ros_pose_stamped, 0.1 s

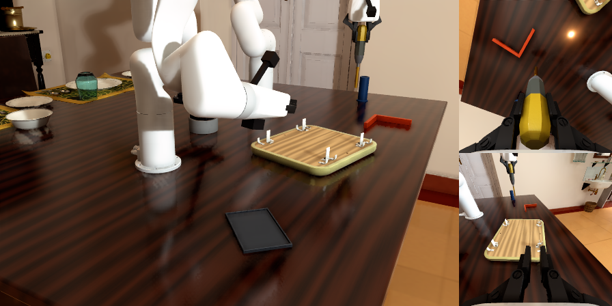R 415 -310 209, 25 94 -24, 97 -26 0, 14. L 412 397 303, 2 0 -100, -87 -48 -1, 31. Camera 766 -1201 454, -45 82 -35, 88 48 0
right_pose: {position: {x: 0.4155, y: -0.3098, z: 0.2091}, orientation: {x: -0.626, y: -0.478, z: -0.488, w: 0.376}}
right_gripper: {position: 0.0140}
left_pose: {position: {x: 0.4122, y: 0.3975, z: 0.3026}, orientation: {x: -0.862, y: 0.507, z: -0.007, w: 0.003}}
left_gripper: {position: 0.0314}

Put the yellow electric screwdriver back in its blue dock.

right_pose: {position: {x: 0.4155, y: -0.3099, z: 0.2092}, orientation: {x: -0.626, y: -0.478, z: -0.488, w: 0.376}}
left_pose: {position: {x: 0.4059, y: 0.4521, z: 0.3066}, orientation: {x: -0.877, y: 0.481, z: -0.004, w: 0.005}}
left_gripper: {position: 0.0000}
